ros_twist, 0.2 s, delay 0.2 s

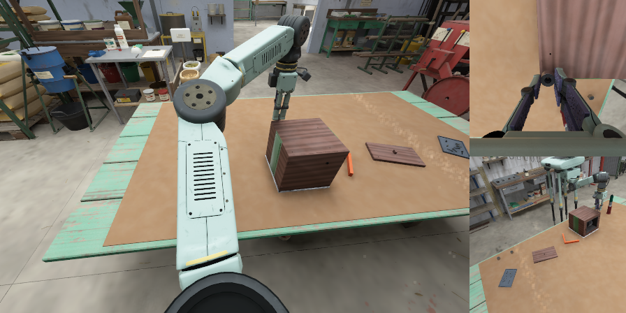R 802 -227 231, 0 0 -100, -100 0 0, 24. Base. Head -6 43. Camera 238 -9 554, 73 -8 -68, -11 -99 0

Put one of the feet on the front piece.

twist: {linear: {x: 0.001, y: 0.000, z: -0.024}, angular: {x: 0.00, y: 0.00, z: 0.00}}
gripper: {position: 0.000}
cmd_vel: {linear: {x: 0.000, y: 0.000}, angular: {z: 0.00}}
head: {pan: 0.00, tilt: 0.00}
